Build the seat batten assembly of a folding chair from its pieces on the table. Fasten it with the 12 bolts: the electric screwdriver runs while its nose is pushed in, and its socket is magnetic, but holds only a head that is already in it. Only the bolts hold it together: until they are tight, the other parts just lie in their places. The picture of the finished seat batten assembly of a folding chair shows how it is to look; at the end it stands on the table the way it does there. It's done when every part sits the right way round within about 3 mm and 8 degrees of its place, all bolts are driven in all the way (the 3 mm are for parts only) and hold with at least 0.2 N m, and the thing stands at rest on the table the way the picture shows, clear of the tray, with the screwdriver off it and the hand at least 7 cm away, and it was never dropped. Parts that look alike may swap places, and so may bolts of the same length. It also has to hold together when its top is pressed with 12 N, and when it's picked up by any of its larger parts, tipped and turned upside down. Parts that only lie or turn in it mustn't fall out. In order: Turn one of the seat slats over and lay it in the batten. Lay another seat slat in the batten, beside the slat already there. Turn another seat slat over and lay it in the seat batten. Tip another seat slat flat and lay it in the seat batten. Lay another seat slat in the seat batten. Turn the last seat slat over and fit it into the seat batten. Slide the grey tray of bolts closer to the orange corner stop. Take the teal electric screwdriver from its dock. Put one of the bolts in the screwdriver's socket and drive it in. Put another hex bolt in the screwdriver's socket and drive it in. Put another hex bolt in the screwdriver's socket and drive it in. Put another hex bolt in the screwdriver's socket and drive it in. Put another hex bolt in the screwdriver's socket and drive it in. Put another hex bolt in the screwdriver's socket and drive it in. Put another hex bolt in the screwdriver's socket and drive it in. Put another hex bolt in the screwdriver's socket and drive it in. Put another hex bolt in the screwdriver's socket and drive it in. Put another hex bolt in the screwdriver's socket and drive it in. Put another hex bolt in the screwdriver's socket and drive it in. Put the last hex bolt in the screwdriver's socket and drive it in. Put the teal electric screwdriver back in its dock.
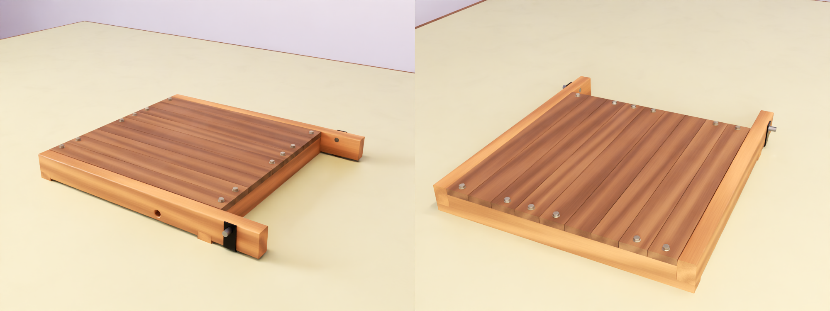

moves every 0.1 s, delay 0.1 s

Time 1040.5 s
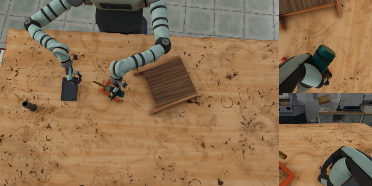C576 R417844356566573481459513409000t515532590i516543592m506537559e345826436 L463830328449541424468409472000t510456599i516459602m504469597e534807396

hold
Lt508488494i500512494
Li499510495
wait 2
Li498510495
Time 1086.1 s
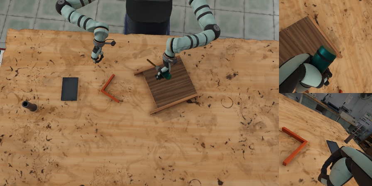C576 R443845388517597484432500426000t515533590i516542591m506537559e394812457 L524818352430532436454411505000t512456599i518459602m504469598e600811417

L488512493507484505500i498510495m500504497e478499493
L489512493507483505500t508488494
L489512493508483505500i498509496m500503498e478494495
L489512493508483505500i496505498
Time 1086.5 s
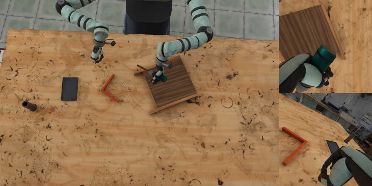C576 R443845388517597484432500426000t515533590i516542591m506537559e393812457 L519825347446535424463408484000t514455598i522460602m504470597e591810415

L490510495506486504500e478497497
L492508497505489503500t505489495i496507497
L496503499503493502500i497511495m500502499e488496499
L500500500502497501500i498511494
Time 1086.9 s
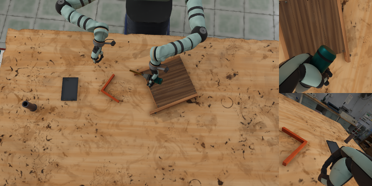C576 R443845388517597484432500426000t515533590i516542591m506537559e393812457 L515829345458539418472408471000t513455599i519459603m504469597e584808414

Li497510495
L501498502
Lt509488494i499512494
hold
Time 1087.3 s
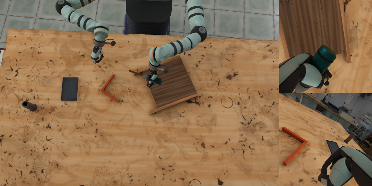C576 R443845388517597484432500426000t515533590i516542591m506537559e393812457 L516829344458539418472409471000t512456599i518460602m504469597e583808414

Li499511494
Lt507489494i498509496 B502496500
B506485500
Li497507497 B510473501
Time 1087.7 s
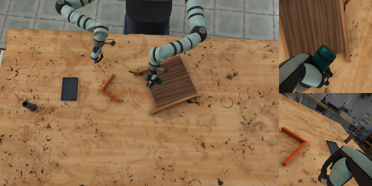C576 R441844387516597484432499426000t515533590i516542591m506537559e391812456 L514829344458539418473408471000t515455598i522460602m504469598e580808413

Lt505490495i496505497 B514462501
Li496507496 B518452500
Li497509495 B521447500
B522445501
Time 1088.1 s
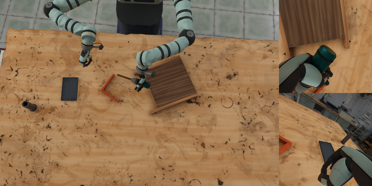C576 R417845379517597484432500426000t515533590i516542591m506537559e370812449 L489829336458539418472409471000t514455598i521460602m504469598e560808406

Li496508497 B521445501
Li496505498m499503498 B519449500
Li496508496 B516456500
Li497511495 B513466500
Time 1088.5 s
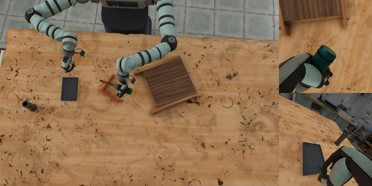C576 R397845372517597484433500426000t515533590i516542591m506537559e348811441 L470829329458539418472409470000t513455598i520459602m504469597e538808399

Li497510495 B509479500
B503491500
Lt507489495i499512494
Lt508488494i500512493m500501500
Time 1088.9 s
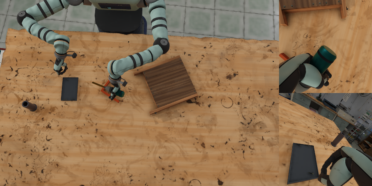C576 R392845370517597484433500426000t515533590i516542591m506537559e342811439 L465829327458539418472409470000t511456599i516459602m504470597e533808397

hold
Li499510495
Li498509496m500502499
hold
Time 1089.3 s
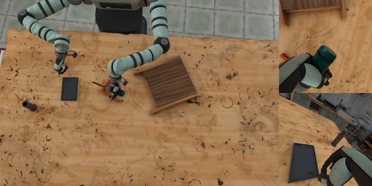C576 R392845370517597484433500426000t515533590i516542591m506537559e342812440 L464829327458539418472409470000t512456599i518460602m504470597e532808397

hold
hold
Li497509496
Lt506489495
hold
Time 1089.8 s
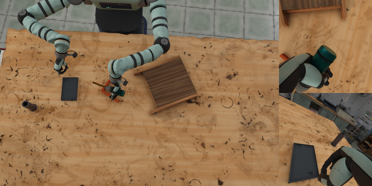C576 R392845370517597484433500426000t515533590i516542591m506537559e342812440 L465829327458539418472409470000t513455598i520460602m504469597e532808397

hold
Li497509495
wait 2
Li496507497
hold
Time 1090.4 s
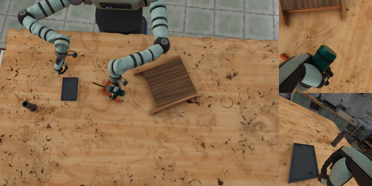C576 R392845370517597484433500426000t515533590i516542591m506537559e342812440 L465829327458539418472409470000t514455598i521460602m504469598e532808397

Li496508496
Li497510495
Li498511494
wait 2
Li499511494
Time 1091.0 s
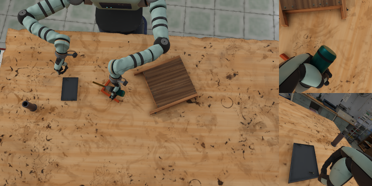C576 R392845370517597484433500426000t515533590i516542591m506537559e342812440 L465829327458539418472409470000t511456599i517460602m504469597e532808397

hold
Li499511495
Li498510495
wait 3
Li498509495
hold
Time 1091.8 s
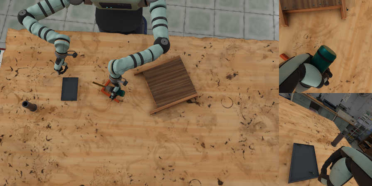C576 R392845370517597484433500426000t515533590i516542591m506537559e342812440 L465829327458539418472409470000t512456599i518460602m504469598e532808397

Li498510495
Lt508488494i499511495
R501501500501499501500t500501500 Li499510495
R500509498502498503500t500499500i500502500m500500501 Li497509496
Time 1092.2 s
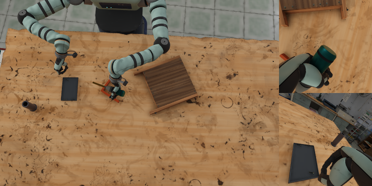C576 R392845370516598485433500426000t515533590i516542591m506537559e342812439 L465829327458539418472409470000t513456599i519460602m504469598e532808397

R499516496503497504500t499496500i499507500m499499503
R499520494504495505500i499508500
R499523493504495506500m500500502 Li496506497
R500523493504495506500m500501501 Lt504489495
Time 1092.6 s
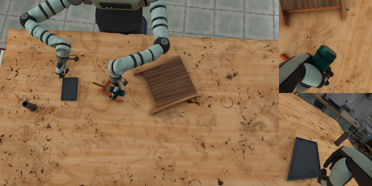C576 R391855368510599492438500422001t514529590i515549591m505536561e344817437 L465829327458539418472409470000t514455598i521460602m504469598e532808397

R500521493504495506500 Li496507497
R500521494504495506500m500500501 Li496509496
R501518496503497505500
R501513498501499502500 Li497511495
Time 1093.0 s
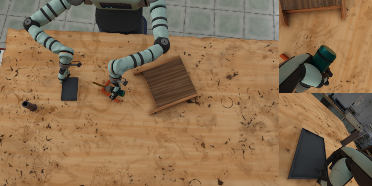C576 R390865365502600499443500418002t514529590i515550592m505536562e347823433 L465829327458539418472409470000t512455599i518459602m504469598e532808397

R499508499 Li498512494
R498504499 Lt507489494
R498500497 Li498511494
R497497496 Li497510495
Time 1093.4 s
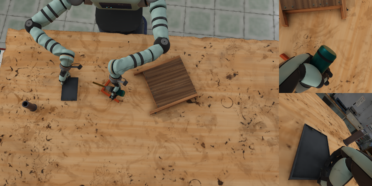C576 R389868363502600499443500418002t514529590i515550592m505536563e347825433 L465829327458539418472409470000t513455598i519460602m504469598e532808397

R497493498
R497486502 Li497509496
R497481506 Li497508496
R495478507 Lt505490495
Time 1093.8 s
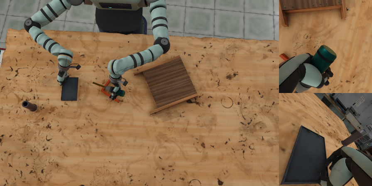C576 R387862364502600498443500418002t514529590i515550592m505536563e346822434 L465829327458539418472409470000t514455598i522460602m504469598e532808397

R495482506 Li495507496
R498490504
Li496509495
Li498511494
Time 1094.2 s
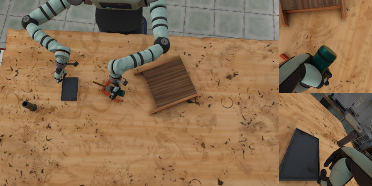C576 R386859365502600498443500418002t514529590i515550592m505536563e345819436 L465829327458539418472409470000t511456598i517459602m504469597e532808397

R501498501 Lt507489495
Li498510495
Li497508496
hold
Li497509496
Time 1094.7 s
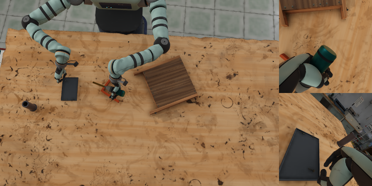C576 R386859365502600499443500418002t514529590i515550592m505536563e345819436 L465829327458539418472409470000t513455598i520460602m504469598e532808397

hold
Li496508496m499503498
hold
Lt505490495i497510495
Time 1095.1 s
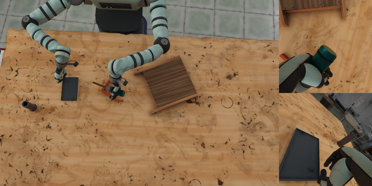C576 R386859365502600499443500418002t514529590i515550592m505536563e345819436 L465829327458539418472409470000t511456599i517459602m504469597e532808397

Lt507489494i499512494
Lt508488494m500502499
Li499511495
Li498510495
hold
